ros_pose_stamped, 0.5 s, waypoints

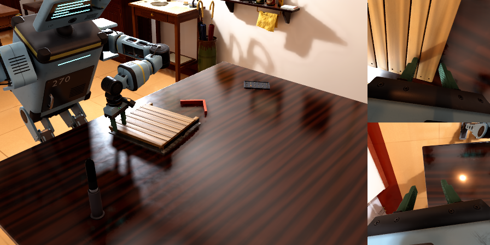R 281 -572 198, 0 0 -100, -16 99 0, 58. L 409 34 53, -3 11 -99, 15 -98 -11, 51. Base. Camera 1616 -866 920, -58 64 -50, 74 67 0
right_pose: {position: {x: 0.2808, y: -0.5722, z: 0.1977}, orientation: {x: -0.080, y: 0.997, z: -0.002, w: 0.000}}
right_gripper: {position: 0.0581}
left_pose: {position: {x: 0.4094, y: 0.0342, z: 0.0529}, orientation: {x: -0.995, y: -0.078, z: 0.008, w: 0.056}}
left_gripper: {position: 0.0511}
base: {forward: 0.0000, left: 0.0000, turn_left: 0.000}

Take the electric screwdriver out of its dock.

left_pose: {position: {x: 0.4130, y: 0.0348, z: 0.0664}, orientation: {x: -0.995, y: -0.078, z: 0.009, w: 0.056}}
left_gripper: {position: 0.0542}
base: {forward: 0.0001, left: 0.0002, turn_left: 0.000}
